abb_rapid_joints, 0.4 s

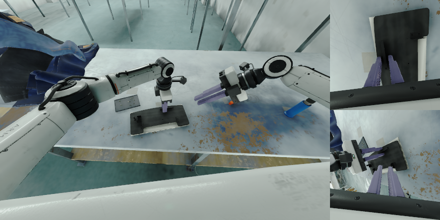R joints 47 70 -51 110 109 -60 56, 453 -194 156, 18 69 -70, -41 -59 -69, 16. L joints 76 -4 -88 54 76 -84 -26, 521 -43 27, 0 0 -100, -100 -10 0, 20. Torso joints 332. Base. Head -6 54. Camera 143 -8 531, 59 -6 -81, -10 -99 0
T_ROB_R: MoveAbsJ [47.5,69.9,-50.5,109.9,109.2,-59.7,55.8], vmax, fine, tool0;
T_ROB_R: g_MoveTo 16.3;
T_ROB_L: MoveAbsJ [75.6,-4.1,-87.7,53.9,76.3,-84.4,-26.1], vmax, fine, tool0;
T_ROB_L: g_MoveTo 20.0;
Set_torso [331.9];
Set_base [0.0,0.0,0.0];
Set_head [-6.0,54.0];

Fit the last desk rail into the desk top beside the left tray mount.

T_ROB_L: MoveAbsJ [76.0,-3.6,-87.4,55.0,76.4,-84.9,-25.6], vmax, fine, tool0;
T_ROB_L: g_MoveTo 20.9;
